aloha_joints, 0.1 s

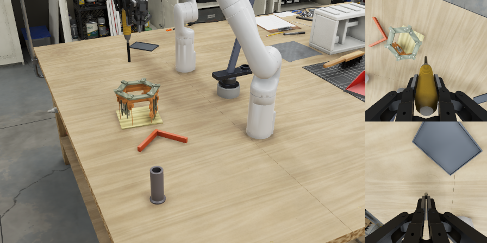R joints -91 28 -12 111 -11 56 -12, 179 -645 138, 20 27 -94, -97 17 -16, 1. L joints 51 34 5 48 -3 98 -64, 419 -84 371, 0 -1 -100, 30 -96 1, 30. Camera 864 1395 827, -36 -78 -51, -91 42 0
[0.889, 0.586, 0.088, 0.845, -0.056, 1.703, -1.123, 0.35, -1.592, 0.482, -0.217, 1.932, -0.186, 0.984, -0.210, 0.02]

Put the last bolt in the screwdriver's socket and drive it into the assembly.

[0.889, 0.586, 0.088, 0.844, -0.055, 1.704, -1.123, 0.00, -1.637, 0.441, -0.289, 1.958, -0.159, 1.066, -0.027, 0.00]
